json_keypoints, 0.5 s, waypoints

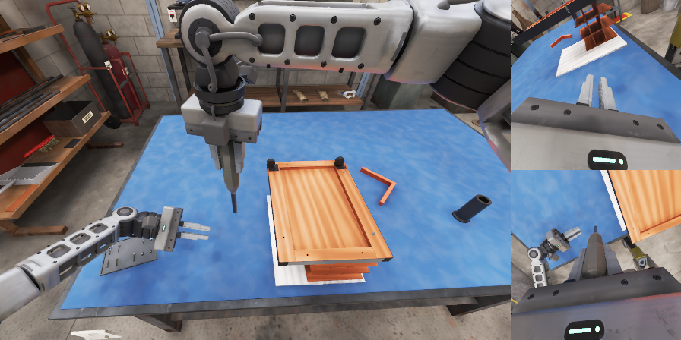R 398 48 1107, 1 1 -100, -21 -98 -1, 29. L 401 142 836, 0 -95 -30, -81 17 -56, 12. Base. Head 0 45. Camera 121 0 1366, 71 0 -71, 0 -100 0
{"right": {"points": [396.4, 47.6, 1226.9, 402.8, 72.1, 1107.0, 392.4, 24.4, 1106.7]}, "left": {"points": [400.1, 256.1, 872.0, 387.8, 144.5, 826.9, 413.5, 138.9, 844.9]}, "base": [0.0, 0.0, 0.000], "head": [-0.001, 0.785]}

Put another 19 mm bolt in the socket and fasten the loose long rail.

{"right": {"points": [369.3, -9.8, 1282.5, 372.7, 0.6, 1162.6, 368.4, -18.9, 1162.4]}, "left": {"points": [396.1, 293.5, 898.6, 393.0, 198.9, 823.2, 399.6, 182.8, 849.9]}, "head": [-0.003, 0.785]}
